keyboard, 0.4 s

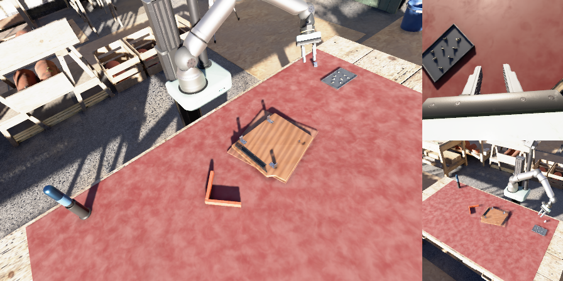R 399 730 1063, 5 80 -60, -99 11 6, 37. Base. Camera 808, -11 77 62, 99 15 0

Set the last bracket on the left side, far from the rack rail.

> d45 f10 w57 k7 q6 j5 z4
